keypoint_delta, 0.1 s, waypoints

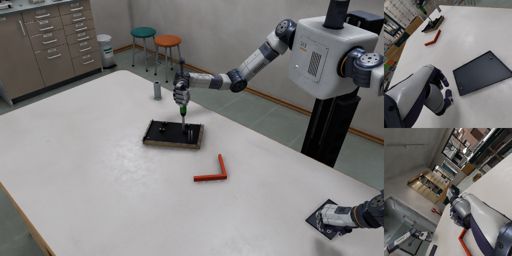R 4 603 1047, 67 -5 -74, -74 -4 -67, 0, tips 54 100 78, 22 34 62, 6 29 63, -11 30 68, -28 41 75. L 435 810 562, 0 100 0, 73 0 -68, 1, tips 17 -35 106, 18 -58 108, 7 -44 74, -10 -41 66, -21 -40 60. Base. Camera 856, 0 59 81, 100 0 0

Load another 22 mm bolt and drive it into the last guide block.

R500487500500498500500498500t500500500i500501499m500503496r500502496l500501499 L499501500503499498496499504t500500500i500499501m500500500r500500499l500500500 B500500500
